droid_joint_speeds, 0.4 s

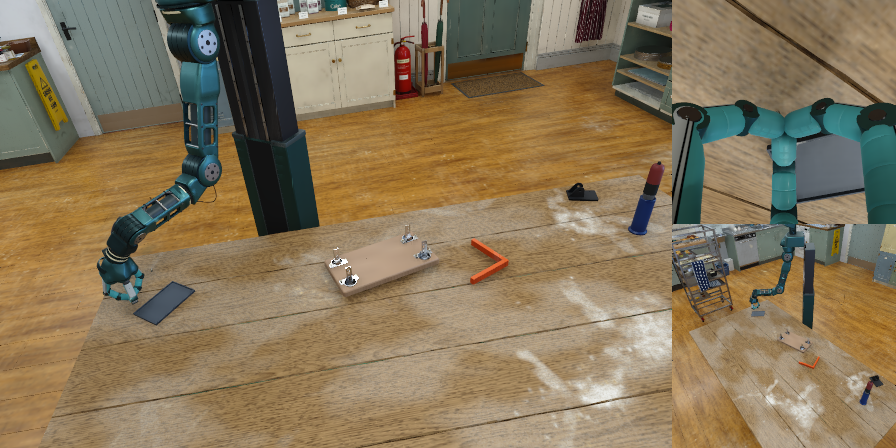R joints 2 10 77 -34 -59 -125, 482 -75 21, 2 -4 -100, -68 73 -4, 1, tips 0 -8 136, 8 5 136, -8 5 136. Torso joints 755. Base. Camera 907 1019 870, -66 -50 -56, -54 83 -11

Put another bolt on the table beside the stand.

[0.05, 0.49, -0.53, 0.63, -0.28, -0.42, 1.00, 0.000, 0.000, 0.000, 0.003, 0.001, 0.002, -0.003, 0.001, 0.002, 0.000, 0.000, 0.000, 0.000]
